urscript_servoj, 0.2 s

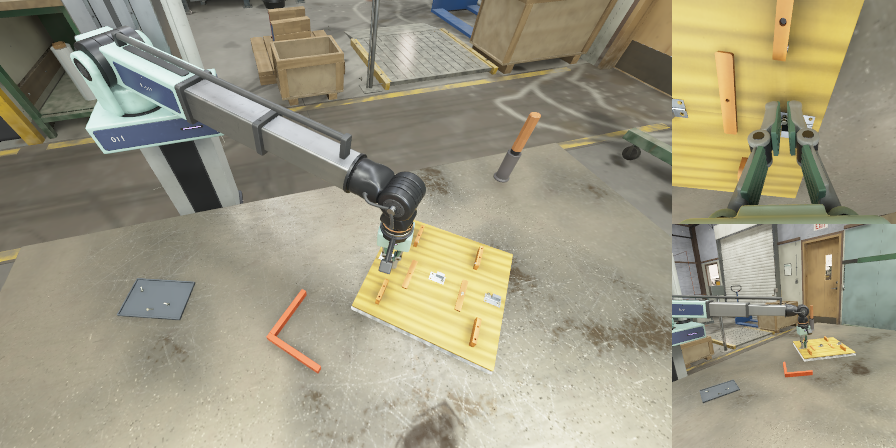R joints -42 85 191 191 2 -83 -106, 675 573 37, 0 4 -100, -54 -84 -4, 6. Torso joints 605. Base. Camera 1030 342 670, -61 16 -77, 26 96 -1
servoj([-0.7304, 1.4867, 0.191, 0.191, 0.0373, -1.4544, -1.8484])
rq_move(239)
set_torso([0.605])
set_base([0.000, 0.000, 0.0000])

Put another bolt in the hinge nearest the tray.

rq_move(199)
